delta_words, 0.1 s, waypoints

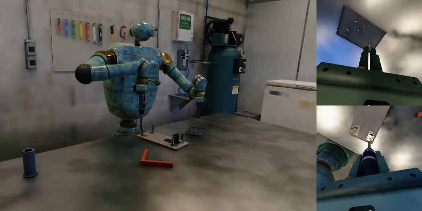R -78 271 1228, 0 100 0, -5 0 -100, 33. L 263 359 1402, 3 99 -12, 9 11 99, 6. Base. Camera 447, 1 21 98, 100 -4 0

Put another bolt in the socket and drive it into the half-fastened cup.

R left 1 up 1 tipaway 1 tipright 1 close 33 L left 22 down 18 near 20 tipaway 4 ccw 17 tipleft 3 open 2 B500501500
